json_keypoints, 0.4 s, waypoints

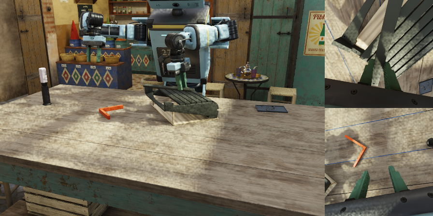R 486 -371 255, 26 0 -97, 0 -100 0, 44. L 602 133 168, -10 14 -98, -89 43 15, 22. Base. Camera 1876 398 498, -91 -26 -32, -27 96 -1
{"right": {"points": [454.1, -370.5, 371.0, 485.5, -338.6, 255.1, 485.5, -403.1, 255.3]}, "left": {"points": [614.1, 116.1, 285.7, 583.1, 142.4, 170.8, 620.9, 124.2, 164.3]}, "base": [0.0, 0.0, 0.000]}

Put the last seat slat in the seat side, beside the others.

{"right": {"points": [454.0, -370.7, 370.5, 485.4, -338.7, 254.6, 485.4, -403.2, 254.8]}, "left": {"points": [623.9, 89.5, 275.8, 603.6, 114.8, 159.8, 618.5, 101.2, 156.0]}, "base": [0.0, 0.1, 0.000]}
